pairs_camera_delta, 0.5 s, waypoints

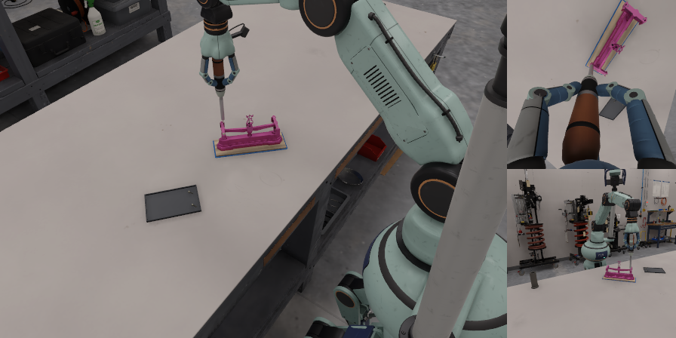R -95 -247 1059, -1 67 74, 16 74 -66, 22, tips 0 -25 145, 14 7 143, -14 6 144. Base. Camera 836, -1 -69 -73

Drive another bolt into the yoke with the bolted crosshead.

position x=-1 y=-2 z=+0 rotation rx=+0.4 ry=+0.0 rz=-0.3 grip=-15 thumb thumb_x=-1 thumb_y=+31 thumb_z=-18 index index_x=-23 index_y=-17 index_z=-18 middle middle_x=+25 middle_y=-21 middle_z=-22 | base forward=+0 left=+1 turn_left=+0.0
